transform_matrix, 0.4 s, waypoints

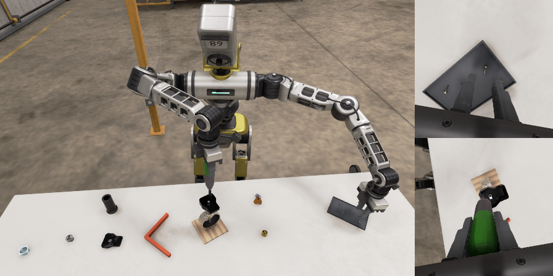R 477 -24 329, 1 0 -100, 93 38 1, 30. L 420 589 47, 0 0 -100, 99 11 0, 26. Base. Camera 1024 25 944, -75 -7 -65, -7 100 -3
right matrix: -0.377 0.926 0.011 0.477 0.926 0.377 -0.004 -0.024 -0.008 0.009 -1.000 0.329; gripper: 0.030
left matrix: -0.105 0.994 0.005 0.420 0.994 0.105 -0.005 0.589 -0.005 0.004 -1.000 0.047; gripper: 0.026
base: 0.000 0.000 0.000

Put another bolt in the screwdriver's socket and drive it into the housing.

right matrix: -0.377 0.926 0.007 0.478 0.926 0.377 -0.003 -0.025 -0.005 0.006 -1.000 0.334; gripper: 0.001
left matrix: -0.126 0.992 0.005 0.421 0.992 0.126 -0.005 0.589 -0.006 0.005 -1.000 0.032; gripper: 0.013
